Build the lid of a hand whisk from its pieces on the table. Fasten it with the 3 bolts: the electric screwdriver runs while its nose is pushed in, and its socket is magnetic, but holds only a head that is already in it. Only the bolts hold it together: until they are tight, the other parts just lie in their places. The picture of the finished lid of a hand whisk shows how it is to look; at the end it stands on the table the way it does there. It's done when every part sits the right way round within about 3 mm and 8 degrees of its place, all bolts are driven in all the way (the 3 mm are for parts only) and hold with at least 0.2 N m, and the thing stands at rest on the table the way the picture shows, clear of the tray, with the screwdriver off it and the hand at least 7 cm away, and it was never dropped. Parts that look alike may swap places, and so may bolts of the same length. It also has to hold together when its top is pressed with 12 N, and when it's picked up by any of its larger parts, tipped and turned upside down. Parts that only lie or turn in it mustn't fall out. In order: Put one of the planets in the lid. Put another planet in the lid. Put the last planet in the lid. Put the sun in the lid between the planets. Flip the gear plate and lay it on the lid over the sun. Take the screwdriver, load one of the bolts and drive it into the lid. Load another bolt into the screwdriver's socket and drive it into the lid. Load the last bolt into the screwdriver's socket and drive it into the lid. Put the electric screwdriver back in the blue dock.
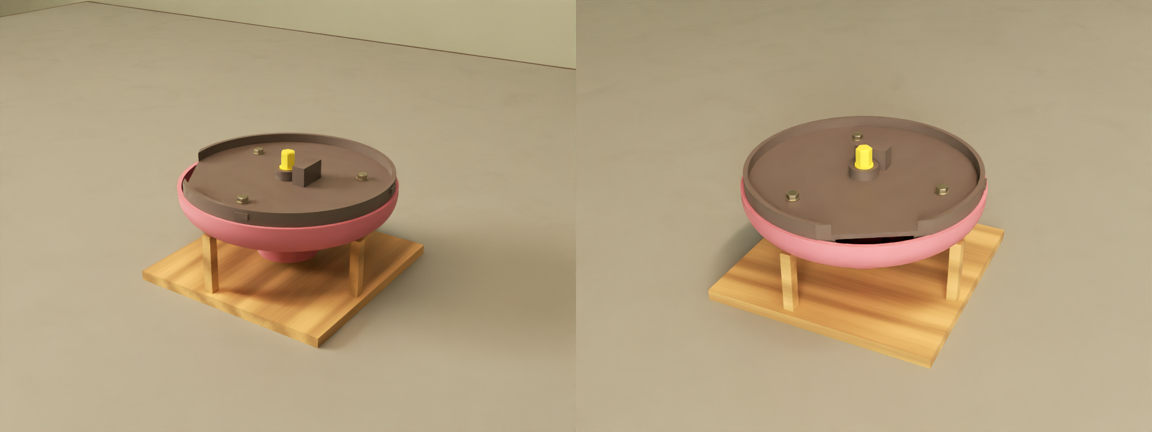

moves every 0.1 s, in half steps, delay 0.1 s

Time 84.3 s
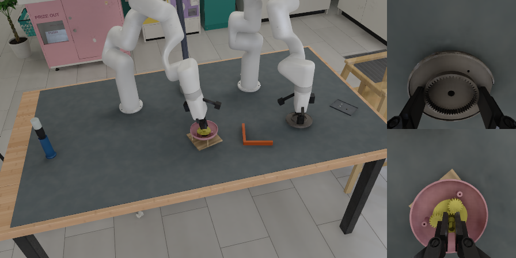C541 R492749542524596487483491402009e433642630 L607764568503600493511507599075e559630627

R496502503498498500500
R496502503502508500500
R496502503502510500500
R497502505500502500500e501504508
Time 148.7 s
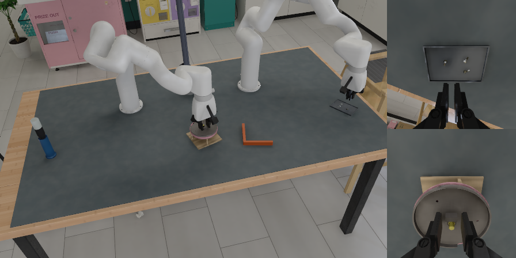C541 R493746541500600500412501452029e395646558 L673754592507600503436502577008e600642653

R475442495 L502510489507534495500
R450454495 L502508489505530495500
R421468491 L502512489505522495500
R407474491e413492537 L501518485504516497500
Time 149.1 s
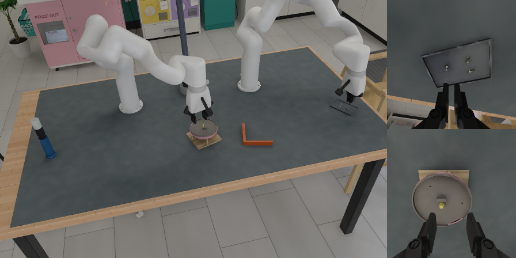C541 R483735540501600500412501452055e385641565 L673756590512599506454500589008e601643651

R398476487502498500500 L499524486
R394478488e399516534 L503524493
R396480487 L501516494
R396482487500498502500e409528538 L499506496
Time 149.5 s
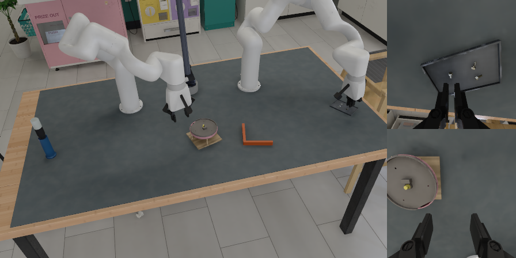C541 R462731538502600500413502451056e364643573 L673760587512599506457500590008e605646650

R393480486
R392480490e414540549 L500500502
R392480488
R393480486e432542558
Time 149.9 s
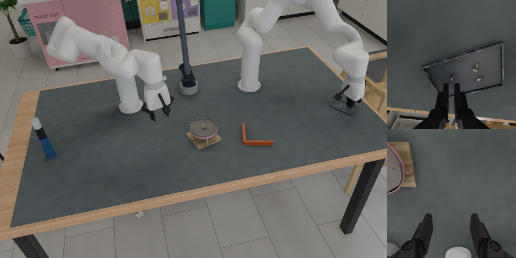C541 R439727535502600500413501450056e344652584 L673761587512599506457500590008e605646650

R398480487500498502500
R394482488e449542563
R394482488500498502500
R389480485e463542564
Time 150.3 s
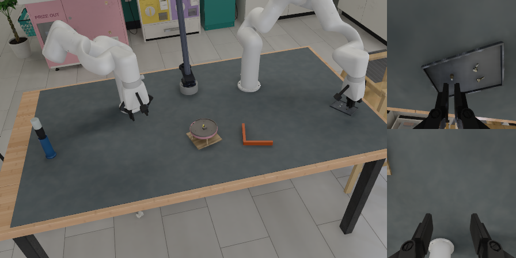C541 R417723532502600500414501449056e333661598 L673761587512599506457500590008e605646650

R393478486500498502500
R393478486e480534555
R398476487500498502500
R395478485e490524543
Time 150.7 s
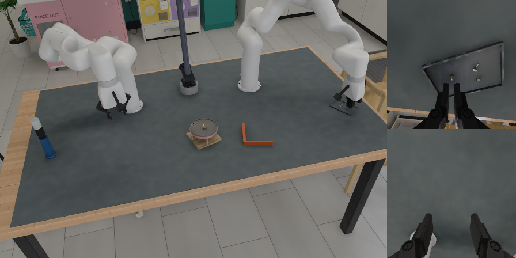C541 R395718529501600499415501448056e328669611 L673761588512599506457500590008e605646650

R395478483
R395482483502498502500e495518529
R395480483
R396480487e498512521
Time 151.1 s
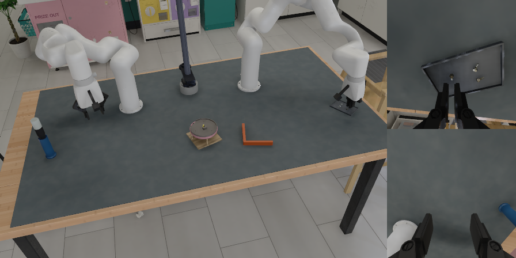C541 R373714525501600500415501447056e327673618 L673761588512599506457500590008e605646650

R396476487
R398478489500498502500e500506512
R396476487
R396482487e498504502
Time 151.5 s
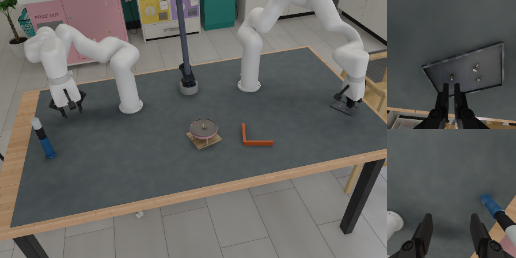C541 R351709523501600500416501446056e327674621 L673761588512599506457500590008e605646650

R400482487
R398482487500498500500
R404480486e500496488
R408488489
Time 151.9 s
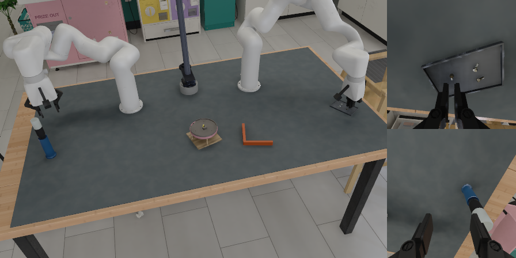C541 R329705520501600500416501445056e327674620 L673761588512599506457500590008e605646650

R419496489
R435506492e496504489
R458516494500498502500
R480522500
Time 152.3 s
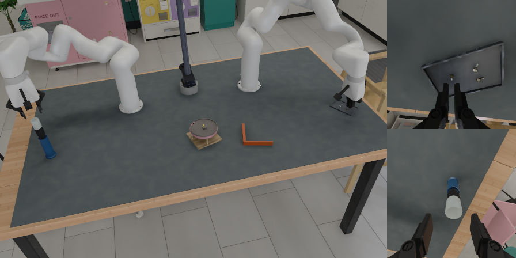C541 R315706518501600500416501445056e326674617 L673761588512599506457500590008e605646650

R498516500
hold
R500502500
hold
